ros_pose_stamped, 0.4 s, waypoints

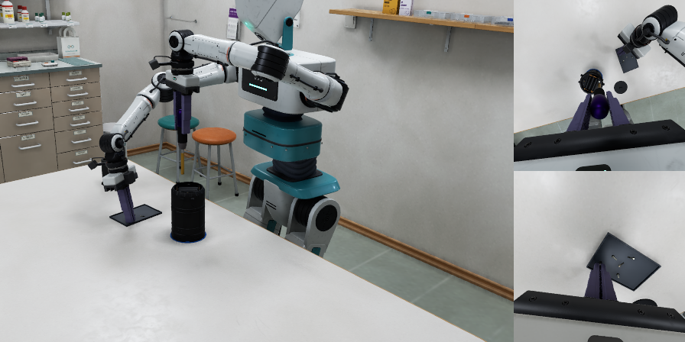R 563 -116 17, -12 16 -98, -80 -60 0, 2. L 439 22 346, 1 0 -100, 0 -100 0, 35. Base. Camera 1179 1447 805, -55 -76 -35, -82 57 4
right_pose: {position: {x: 0.5629, y: -0.1163, z: 0.0173}, orientation: {x: -0.889, y: 0.447, z: 0.093, w: 0.046}}
right_gripper: {position: 0.0019}
left_pose: {position: {x: 0.4392, y: 0.0219, z: 0.3458}, orientation: {x: 1.000, y: -0.001, z: 0.003, w: 0.002}}
left_gripper: {position: 0.0349}
base: {forward: 0.0000, left: 0.0000, turn_left: 0.000}

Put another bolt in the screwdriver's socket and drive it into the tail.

right_pose: {position: {x: 0.5616, y: -0.1173, z: 0.0207}, orientation: {x: -0.889, y: 0.446, z: 0.093, w: 0.045}}
right_gripper: {position: 0.0002}
left_pose: {position: {x: 0.4392, y: 0.0218, z: 0.3467}, orientation: {x: 1.000, y: -0.002, z: 0.002, w: 0.003}}
left_gripper: {position: 0.0003}
base: {forward: -0.0001, left: 0.0000, turn_left: 0.000}
